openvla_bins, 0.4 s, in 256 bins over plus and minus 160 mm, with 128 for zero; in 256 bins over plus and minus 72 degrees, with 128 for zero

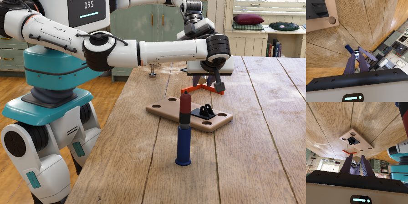R 155 -63 1308, -4 29 96, -100 1 -5, 34. L 154 -107 1337, 6 87 -48, 76 -35 -55, 15. Base. Camera 619, 1 -93 -36

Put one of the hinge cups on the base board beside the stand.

128 128 128 128 128 128 112 128 128 128 128 128 128 0 128 128 128
